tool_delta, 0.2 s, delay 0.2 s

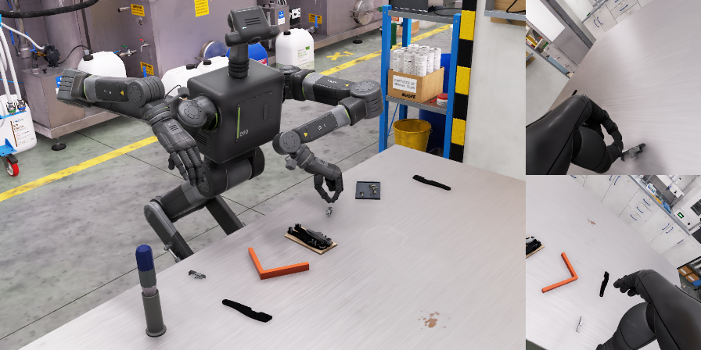R -230 691 1466, 0 100 0, 71 0 -70, 96, tips 15 -12 123, 21 106 124, 4 106 125, -13 107 122, -28 104 102. L 159 923 1715, 15 99 -2, -98 15 13, 0, tips 16 -38 121, 19 -48 121, 6 -44 70, -10 -40 62, -21 -39 57. Base. Camera 973, -2 44 90, 100 5 0

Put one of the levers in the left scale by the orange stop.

R500500500 L495508517501500497506t499507503i496487504m500500504r500501502l499499503 B500500500
